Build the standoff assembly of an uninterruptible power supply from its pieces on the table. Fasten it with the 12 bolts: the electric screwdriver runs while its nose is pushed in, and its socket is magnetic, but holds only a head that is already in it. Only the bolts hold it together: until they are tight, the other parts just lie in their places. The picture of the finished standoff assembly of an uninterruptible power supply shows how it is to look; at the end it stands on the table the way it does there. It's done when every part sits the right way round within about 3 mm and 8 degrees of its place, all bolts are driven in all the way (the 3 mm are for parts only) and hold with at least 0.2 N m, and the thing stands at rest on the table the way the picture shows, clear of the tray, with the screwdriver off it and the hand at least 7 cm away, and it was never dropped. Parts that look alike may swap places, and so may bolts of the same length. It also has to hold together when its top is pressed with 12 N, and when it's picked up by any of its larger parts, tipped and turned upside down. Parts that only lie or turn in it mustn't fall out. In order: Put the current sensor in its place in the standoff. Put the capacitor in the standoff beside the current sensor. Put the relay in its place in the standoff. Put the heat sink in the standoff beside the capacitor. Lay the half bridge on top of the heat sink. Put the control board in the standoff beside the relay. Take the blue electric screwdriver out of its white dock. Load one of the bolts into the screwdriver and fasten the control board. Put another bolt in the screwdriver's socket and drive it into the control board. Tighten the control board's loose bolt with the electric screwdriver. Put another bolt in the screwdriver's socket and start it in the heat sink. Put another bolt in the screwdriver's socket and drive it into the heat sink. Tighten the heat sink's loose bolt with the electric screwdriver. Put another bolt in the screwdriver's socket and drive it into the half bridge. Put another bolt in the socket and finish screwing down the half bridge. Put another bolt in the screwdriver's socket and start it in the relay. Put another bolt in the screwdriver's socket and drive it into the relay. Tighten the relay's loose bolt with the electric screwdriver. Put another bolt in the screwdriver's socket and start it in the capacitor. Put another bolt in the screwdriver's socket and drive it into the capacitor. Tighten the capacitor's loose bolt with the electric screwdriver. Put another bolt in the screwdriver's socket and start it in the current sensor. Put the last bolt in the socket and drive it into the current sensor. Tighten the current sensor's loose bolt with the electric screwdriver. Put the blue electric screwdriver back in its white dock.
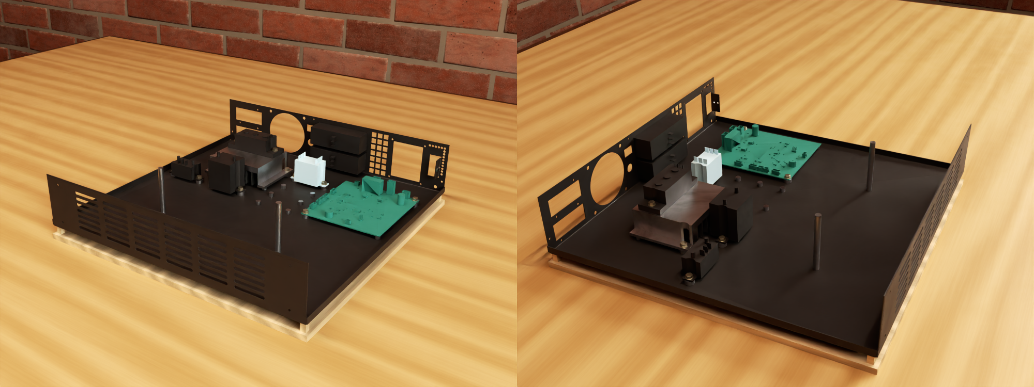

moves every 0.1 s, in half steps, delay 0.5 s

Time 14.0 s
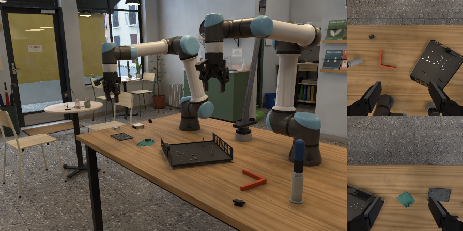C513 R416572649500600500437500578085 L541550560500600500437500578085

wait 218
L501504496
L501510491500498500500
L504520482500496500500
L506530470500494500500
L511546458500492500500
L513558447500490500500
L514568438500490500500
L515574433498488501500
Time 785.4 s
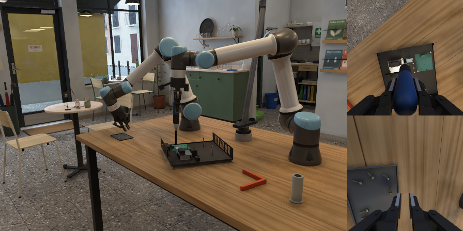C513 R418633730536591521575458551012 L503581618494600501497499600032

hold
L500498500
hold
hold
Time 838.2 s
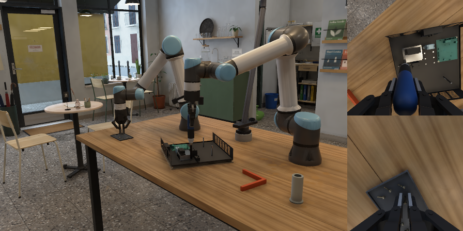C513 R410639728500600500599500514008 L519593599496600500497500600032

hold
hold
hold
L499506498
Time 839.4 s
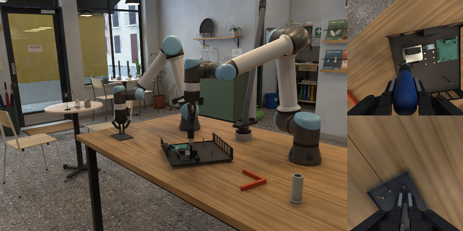C513 R410639728500600500599500514008 L519594599497600500497500600032

hold
hold
hold
hold
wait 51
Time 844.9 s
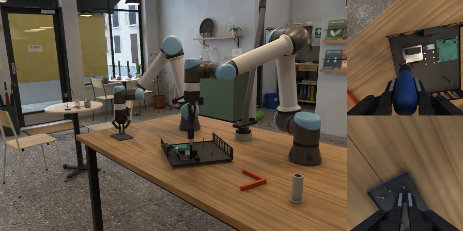C513 R410639728500600500599500514008 L519594599497600500497500600032

hold
hold
hold
hold
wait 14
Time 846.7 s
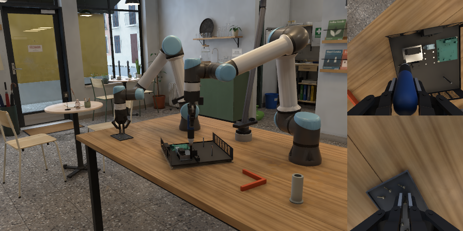C513 R410639728500600500599500514008 L519594599497600500497500600032

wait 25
R500504500 L500498500
R500508500 L500488500
R500508500 L500480500
R500506500 L500470500
L499462503
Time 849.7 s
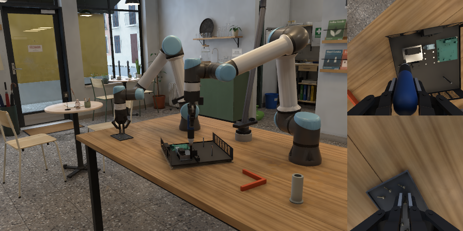C513 R410639728500600500599500514008 L519594599496600500497500600032

R500502500500500500495 L498458507501500502500
L490458520502500506500
L483464536501500510500
L472472554503500516500
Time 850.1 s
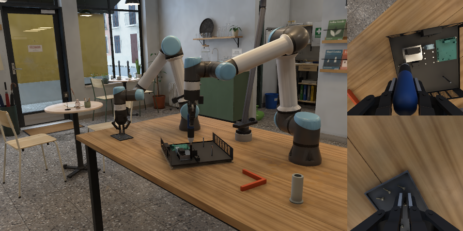C513 R410640728500600500599500514008 L519592598496600500497500600032

L467480569505500520500
R500500500 L461486583504500524500
R501494497 L457490589505500526500
R504484492499496498500 L455492594506502528500
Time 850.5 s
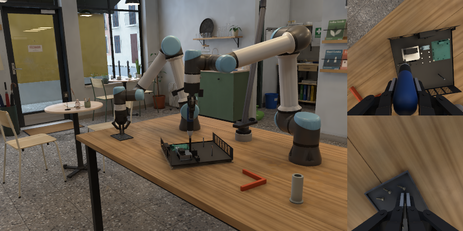C513 R410640728500600500599500513002 L518583601494600500497499600032

R508474487498490494500 L455492594506502528500
R518470473496480489500 L457496594506500528500
R530466458494470483500 L455498594507500527500
R542466439491458475500 L453500597507500527500
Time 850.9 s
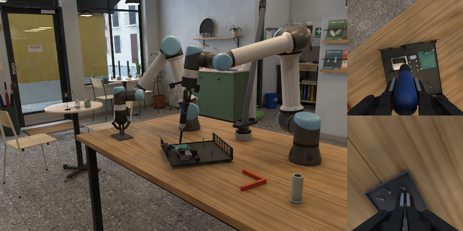C513 R410640728500600500599500514002 L511579615481598502497497600032

R550470425488450470500 L455498596506500528500
R554472418482444468500 L456498592506500528500
R555472415476442468500 L456500585506502528500
R557474416472444468500 L459506571505502521500
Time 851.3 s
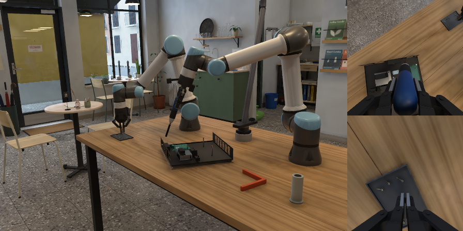C513 R413636725504600498598496522002 L501577636462592506498493600032

R557474416470446468500 L464512555504500518500
R557474416465446468500 L468514537502500512500
R554474419464450470500 L476514523503500508500
R544480434468460475500 L484510510
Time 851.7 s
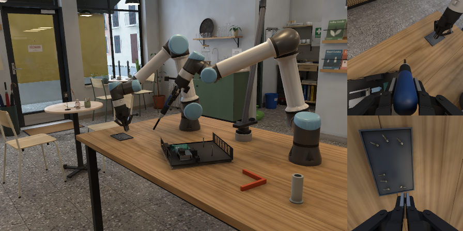C513 R423629709524597495581482556002 L491577657445583509500489599032

R536484445472470480500 L491508503
R525488462480480484500
R515494476486488490500
R506498487
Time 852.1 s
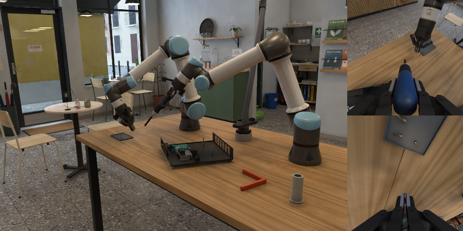C513 R436623691548587491546484588002 L483580670435575511502487599032

R501500497497498499500
R500498500
hold
hold
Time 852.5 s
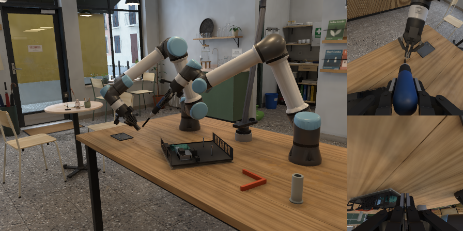C513 R444619679563577488522497598002 L481582671434574512502486599032

hold
hold
hold
hold
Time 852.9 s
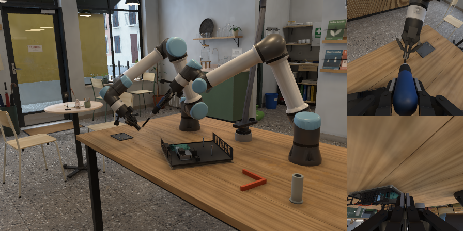C513 R445618678565575487519500598002 L481582671434574512502486599032

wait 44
L496500501
L491502503
L491506503
L494506502501500502500
L496504499
hold
L499500498
L502502499
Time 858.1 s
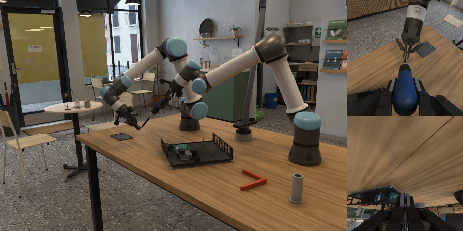C513 R445618677565575487519500598002 L480582671434574512502486599032

L501502502
L499500504
L497498503
L496496499
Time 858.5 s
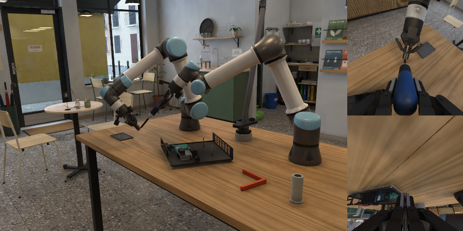C513 R445618677564575487519500598002 L479583671434574512502486599032

L499496498
L501498497
hold
L500498500
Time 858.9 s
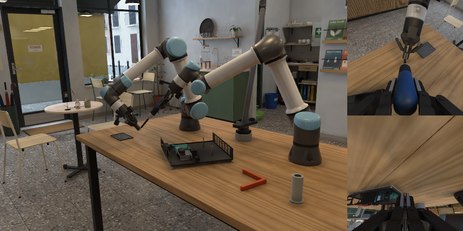C513 R445618678564575487519500598002 L479584672434574512502486599032

hold
L500500500
hold
hold
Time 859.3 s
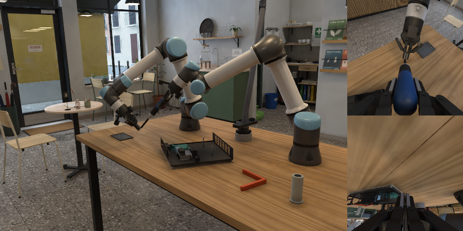C513 R445618677565575487519500598002 L479584671434574512502486599032

hold
hold
hold
hold
hold
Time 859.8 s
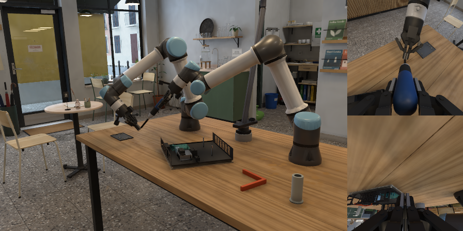C513 R445618677564575487519500598002 L479584671434574512502486599032

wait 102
R500502500500500500514
R500502500500500500506
hold
hold
hold
hold
R500498500 L500496500
R498496501 L502494499
R494494502 L506490498
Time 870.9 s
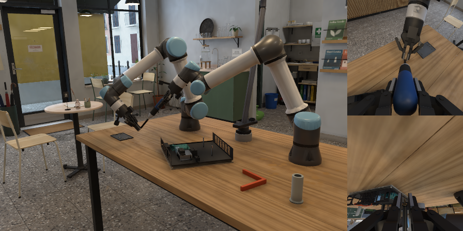C513 R445619677564575487519500598012 L479584671434574512502486599032

R488492508501498502500 L513484493500500500500
R481492517502496506500 L520478485499500496500
R473494531503492514500 L527472467499500490500
R465500546503488520500 L533472450497500484500
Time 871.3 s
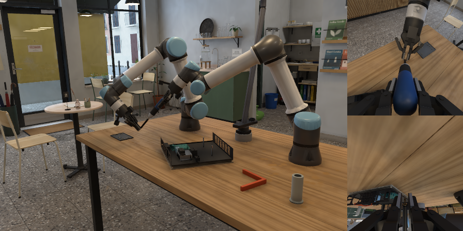C513 R445618677565575487519500598012 L479584671434574512502486599032

R458508561505482526500 L537474430494500477500
R454516573509478531500 L539480417494500470500
R450520581510474535500 L539484406495500468500
R449522586513472538500 L541488399493500467500
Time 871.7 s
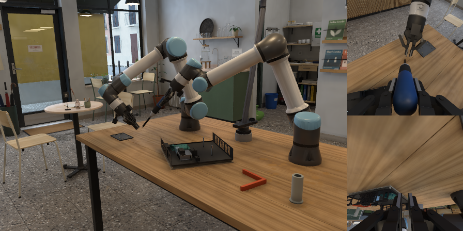C513 R441617680562578489517500599012 L482580669436576512502486599032

R450524587515470537500 L542494396492500465500
R449522586516470535500 L540496401492500465500
R448522586518470534500 L539500406493498467500
R448522586520472533504 L538504410493498468500
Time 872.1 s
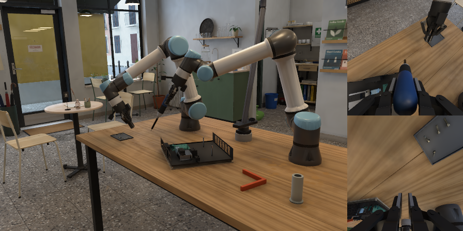C513 R432619695546589500503498600012 L490576653451587509500490599032

R451524583522472533500 L532512423494500472500
R455524577523472528496 L522520441495500479500
R460528567521476524500 L514526461495500487500
R469528551517482519500 L508524480498500494500
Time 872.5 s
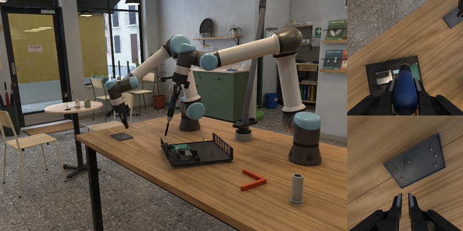C513 R420624714520597517483487598012 L499575631475597504498495600032

R480526534514488514500 L504518492499500496500
R488524519507494508500 L501510497
R494518508504496505500 L500504500
R499512503
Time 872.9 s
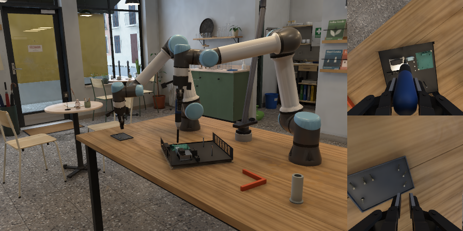C513 R409629732495594532468468589013 L505578616493600501497499600032

hold
hold
hold
hold
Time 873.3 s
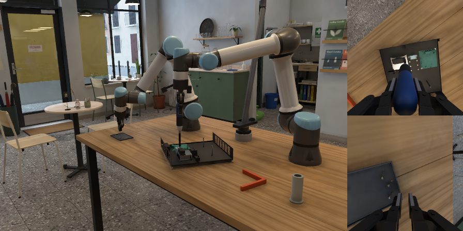C513 R405635738485591538465459584013 L506582614495600500497500600032

hold
hold
hold
hold
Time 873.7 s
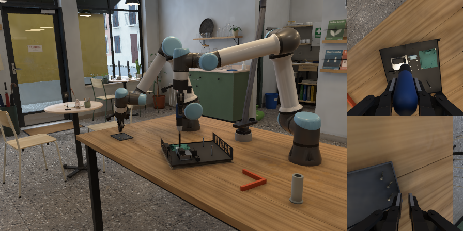C513 R405636738483591539465458583013 L506582614495600500497500600032

hold
hold
hold
hold
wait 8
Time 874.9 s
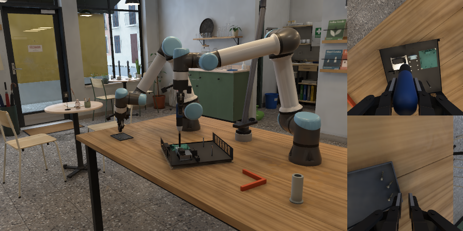C513 R405636738483591539465458583013 L506582614495600500497500600032

hold
hold
hold
hold
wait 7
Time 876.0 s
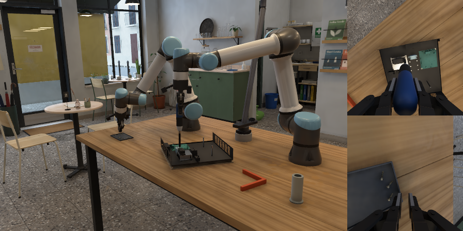C513 R405636738483591539465458583013 L506582614495600500497500600032

hold
hold
hold
hold
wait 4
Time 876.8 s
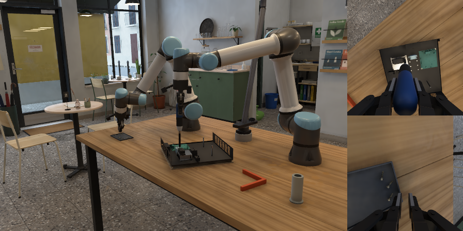C513 R405636738483591539465458583013 L506582614495600500497500600032

hold
hold
hold
hold
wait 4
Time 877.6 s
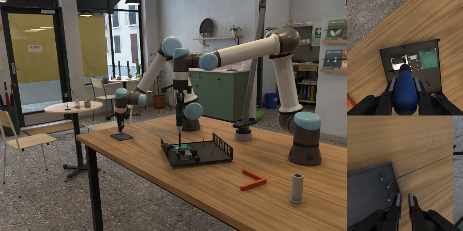C513 R405636738483591539465458583013 L506582614495600500497500600032

hold
hold
hold
hold
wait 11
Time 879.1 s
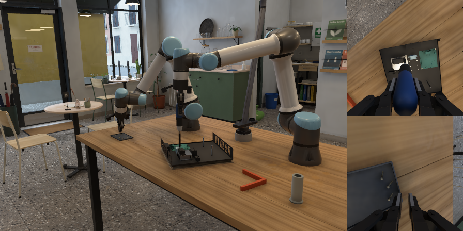C513 R405636738483591539465458583013 L506582614495600500497500600032

L501500497
L504502494
L504502494
L501502497
L499502498
L500502500
L500502500
L500502500
